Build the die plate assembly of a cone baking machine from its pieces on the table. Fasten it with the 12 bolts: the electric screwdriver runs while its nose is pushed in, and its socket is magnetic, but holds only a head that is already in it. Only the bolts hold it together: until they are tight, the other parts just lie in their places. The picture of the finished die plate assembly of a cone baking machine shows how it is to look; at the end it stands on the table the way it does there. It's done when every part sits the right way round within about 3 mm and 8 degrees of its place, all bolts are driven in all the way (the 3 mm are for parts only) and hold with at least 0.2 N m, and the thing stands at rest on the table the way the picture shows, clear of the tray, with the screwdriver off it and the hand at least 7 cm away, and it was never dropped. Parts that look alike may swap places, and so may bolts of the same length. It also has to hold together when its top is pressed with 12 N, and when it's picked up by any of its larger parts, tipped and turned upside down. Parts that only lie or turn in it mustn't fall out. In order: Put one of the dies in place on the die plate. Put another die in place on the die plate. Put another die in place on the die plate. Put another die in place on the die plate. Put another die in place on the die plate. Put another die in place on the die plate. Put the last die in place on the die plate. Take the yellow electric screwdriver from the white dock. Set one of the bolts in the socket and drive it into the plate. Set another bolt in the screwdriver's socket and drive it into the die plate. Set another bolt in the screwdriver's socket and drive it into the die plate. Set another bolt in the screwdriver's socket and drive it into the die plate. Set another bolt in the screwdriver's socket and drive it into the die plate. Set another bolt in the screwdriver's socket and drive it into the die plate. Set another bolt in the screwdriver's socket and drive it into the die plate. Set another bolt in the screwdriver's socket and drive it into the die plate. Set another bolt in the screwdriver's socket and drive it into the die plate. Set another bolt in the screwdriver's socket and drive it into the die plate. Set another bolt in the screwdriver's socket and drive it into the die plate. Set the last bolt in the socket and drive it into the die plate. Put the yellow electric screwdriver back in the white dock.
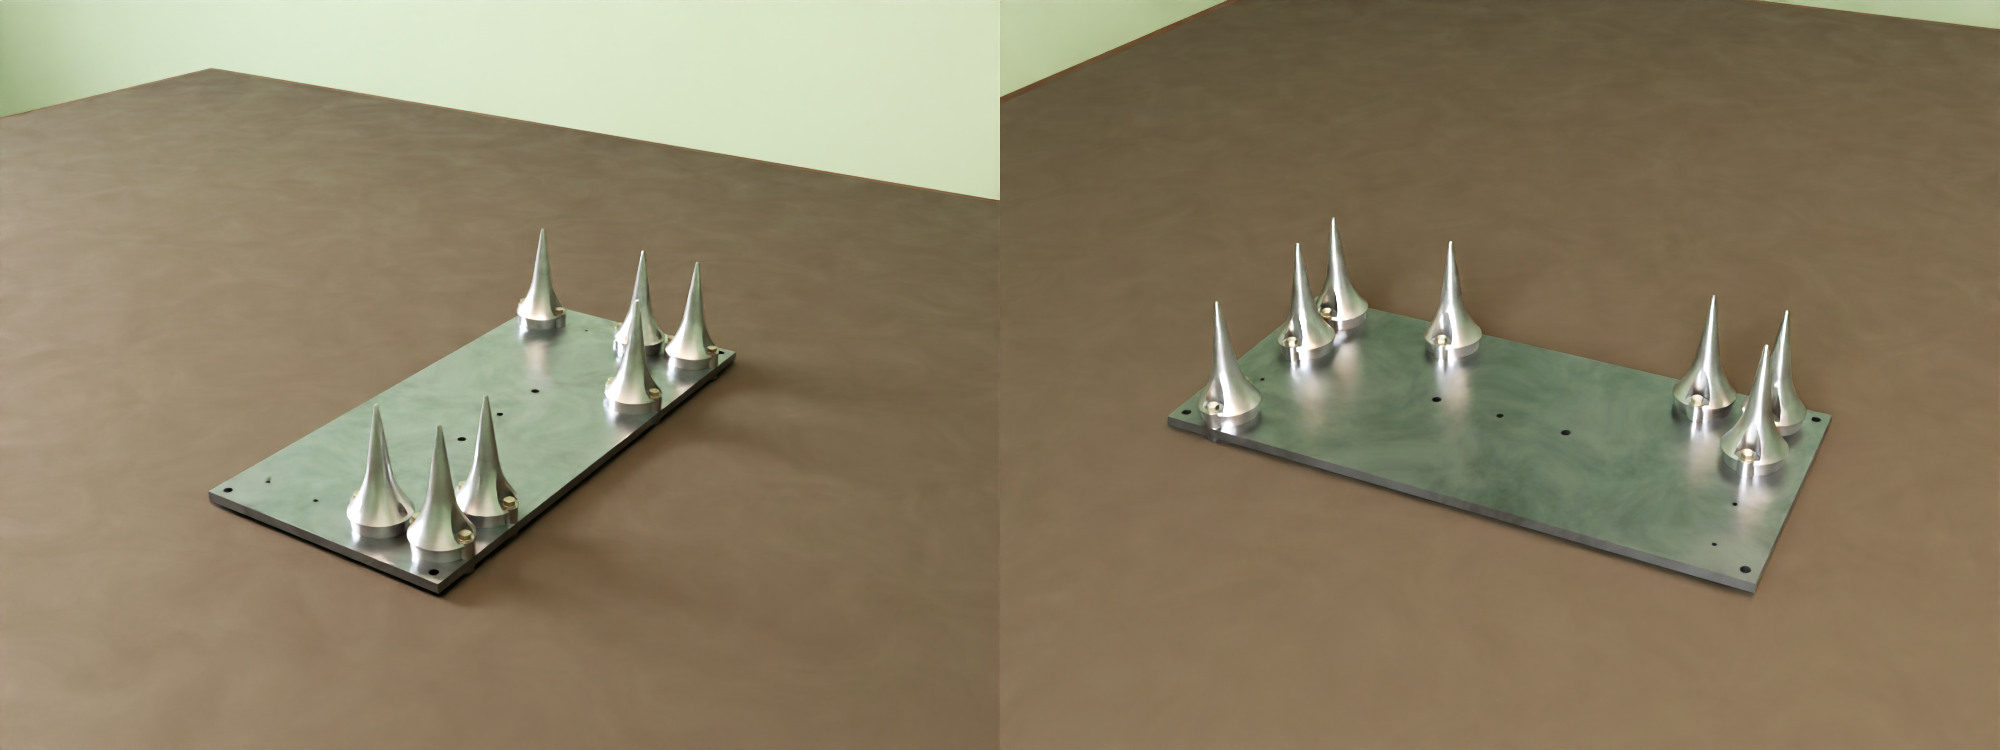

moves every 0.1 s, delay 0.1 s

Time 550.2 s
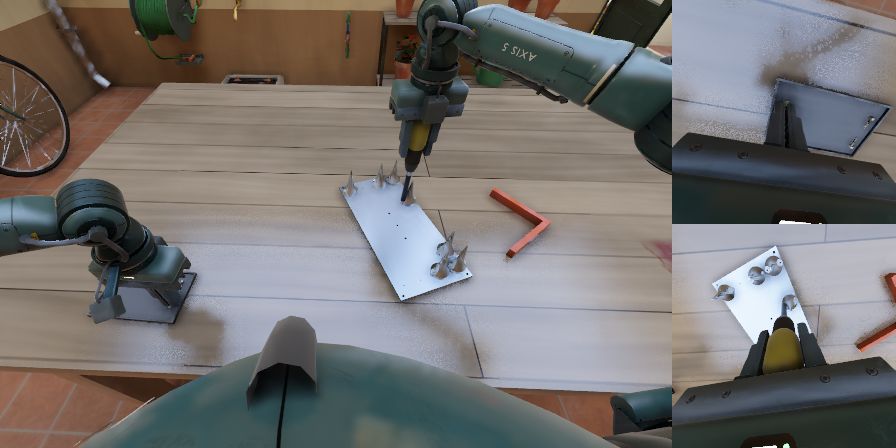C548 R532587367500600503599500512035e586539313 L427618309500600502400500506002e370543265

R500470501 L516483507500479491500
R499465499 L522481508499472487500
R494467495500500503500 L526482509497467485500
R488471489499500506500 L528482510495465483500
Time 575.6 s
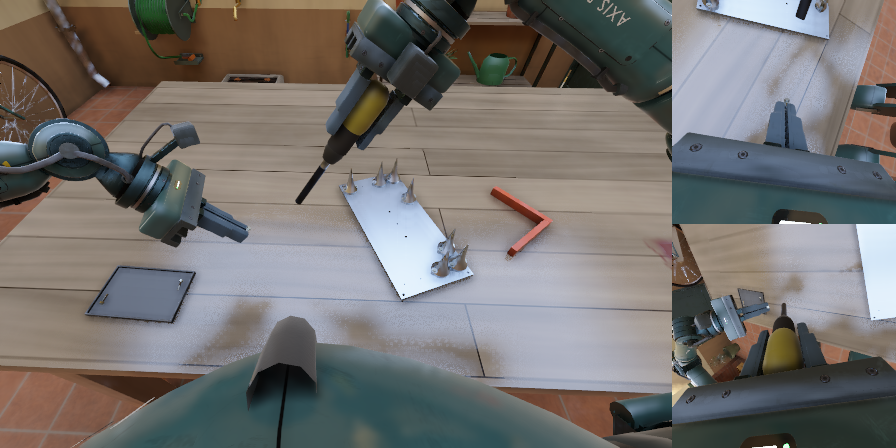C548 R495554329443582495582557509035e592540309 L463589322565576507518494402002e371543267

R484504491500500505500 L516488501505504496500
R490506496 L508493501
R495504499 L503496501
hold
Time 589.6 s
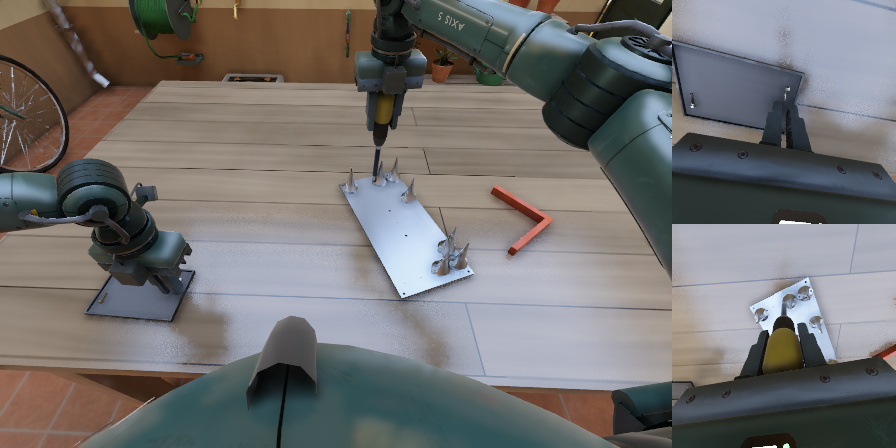C548 R518582381499600504599500511035e563535320 L429614312499600497600500492007e372537268

R500505499
R501505499
hold
R501501499
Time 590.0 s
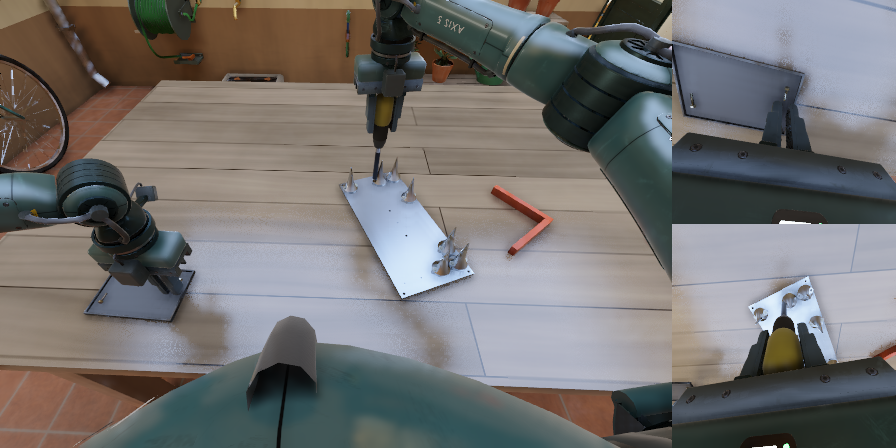C548 R518583381499600503599500511035e563536319 L429614312499600497600500492007e372537268

R502501499
R502502500
R501503501
R501504501
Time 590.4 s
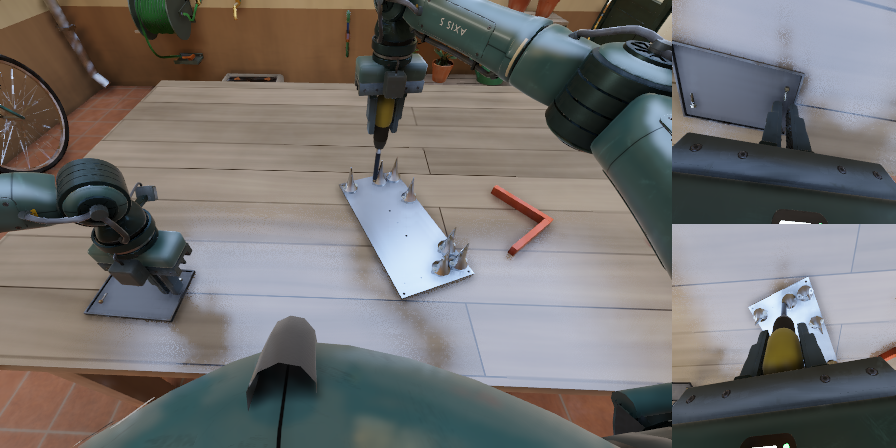C548 R518583381499600503599501511035e564536319 L429614312499600497600500492007e372537268

R501505501
R501504501
R500504501
R500505501
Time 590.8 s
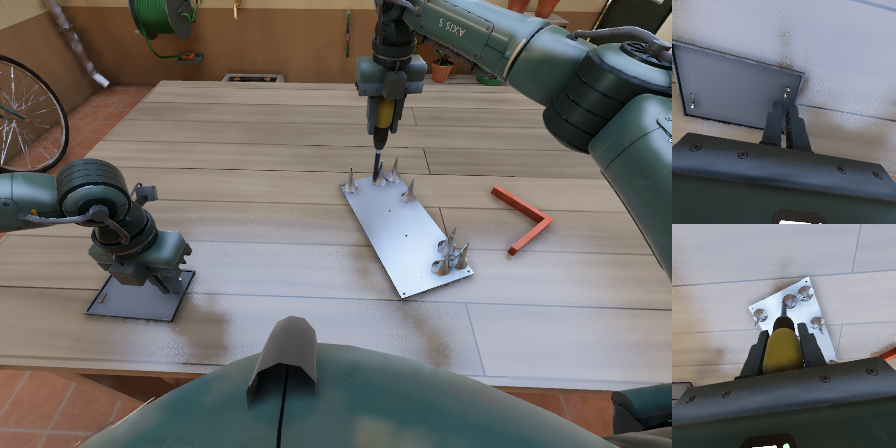C548 R518584381498600503599501511035e564537320 L429614312499600497600500492007e372537268

hold
hold
R500504500
R500505500
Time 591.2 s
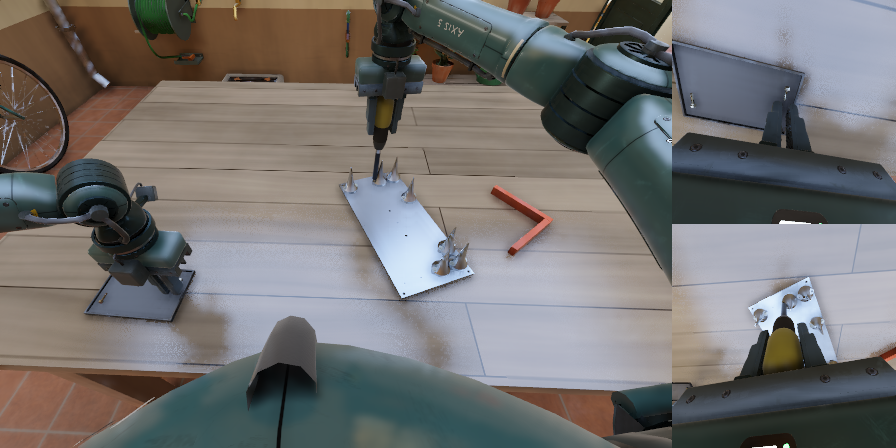C548 R518584381499600503599501511035e563537320 L429614312499600497600500492007e372537268

hold
hold
hold
hold
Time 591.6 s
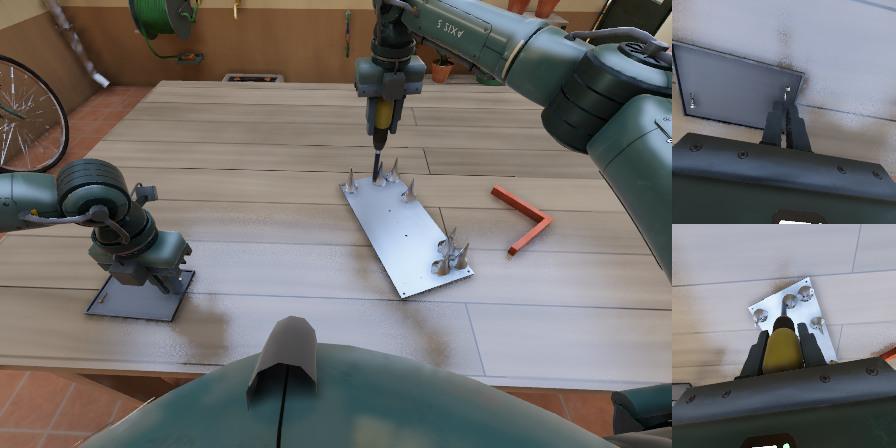C548 R518584381499600503599501511035e563537320 L429614312499600497600500492007e372537268

hold
hold
hold
R500505500
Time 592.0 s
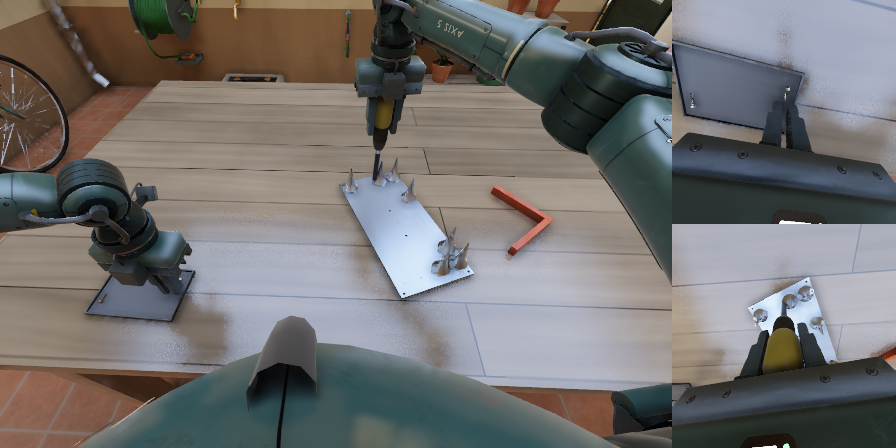C548 R518584381499600503599501511035e563537320 L429614312499600497600500492007e372537268

hold
hold
hold
R501505500
